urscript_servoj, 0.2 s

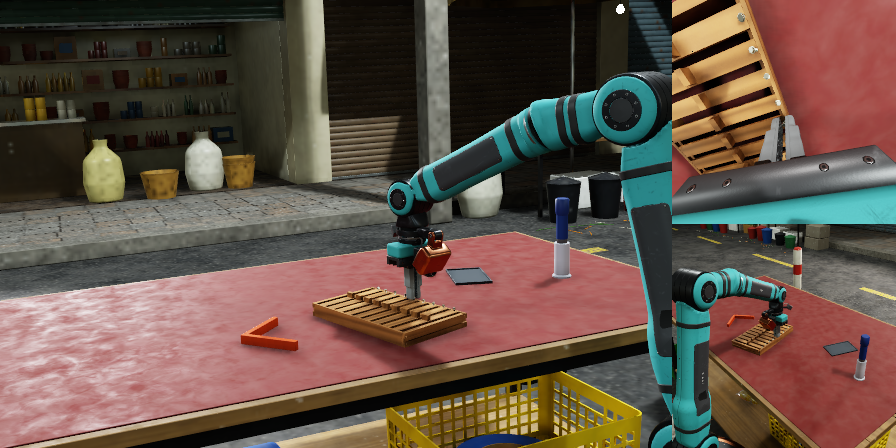R joints -13 8 107 0 64 -169, 691 139 46, 0 0 -100, 2 -100 0, 6. Base. Camera -666 1140 532, 85 -50 -19, -52 -85 -5
servoj([-0.2186, 0.1349, 1.8724, -0.0029, 1.1231, -2.9448])
rq_move(241)
set_base([0.000, 0.000, 0.0000])

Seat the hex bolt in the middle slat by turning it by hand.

servoj([-0.2181, 0.1345, 1.8732, -0.0029, 1.1223, -2.9451])
rq_move(247)
set_base([0.000, 0.000, -0.0001])
